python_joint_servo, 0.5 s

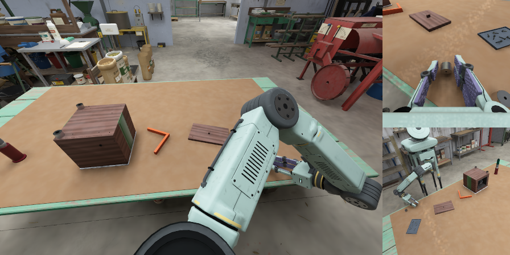R joints 34 111 123 100 97 110 -155, 545 -388 29, 75 43 -50, 49 -87 0, 36. Torso joints 580. Base. Head -6 43. Camera 238 -9 555, 73 -8 -68, -11 -99 0
arm.servo_j([0.601, 1.931, 2.151, 1.740, 1.699, 1.925, -2.712])
arm.gripper.move(0.036)
torso.move(0.580)
base.move(0.000, 0.000, 0.000)
head.move(-0.106, 0.749)

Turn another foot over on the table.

arm.servo_j([0.533, 1.965, 2.085, 1.765, 1.668, 1.871, -2.672])
